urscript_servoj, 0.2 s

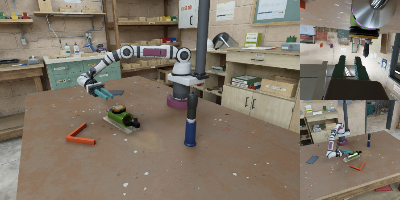R joints 26 79 47 -4 149 -18, 437 -7 136, -21 96 -18, -98 -21 -1, 18. Camera 679 774 408, -48 -80 -35, -85 52 -3
servoj([0.4603, 1.3734, 0.8246, -0.0687, 2.5986, -0.3101])
rq_move(199)

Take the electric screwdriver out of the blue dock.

servoj([0.4602, 1.3742, 0.8261, -0.0687, 2.5999, -0.3127])
